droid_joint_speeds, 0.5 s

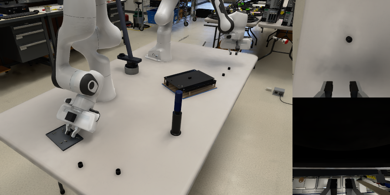R joints -36 20 -23 158 -158 42 8, 192 -704 787, 5 -74 -67, 100 7 0, 13. L joints -12 19 -1 132 1 29 -82, 572 483 862, 0 0 -100, -93 -37 0, 29. Camera 842 -1113 1375, -47 72 -51, 84 54 -1

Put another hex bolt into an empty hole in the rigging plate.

[0.00, 0.04, 0.02, -0.01, 0.00, 0.02, 0.03, 0.84, 0.00, 0.00, 0.00, 0.00, 0.00, 0.00, 0.00, 0.64]
